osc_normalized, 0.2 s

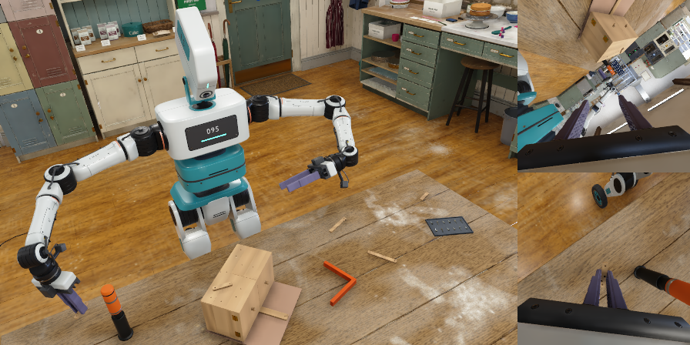R 405 -605 845, 2 18 -98, 69 71 15, 13. L 440 142 1050, -5 -99 -16, 88 -12 46, 70. Base. Camera 1438 -400 1854, -77 34 -55, 45 89 -8

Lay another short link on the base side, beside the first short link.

[0.009, 0.290, 0.089, 0.172, -0.065, 0.168, 1.00, -0.017, -0.203, 0.098, -0.012, -0.226, -0.047, -0.22, 0.000, 0.000, 0.000]
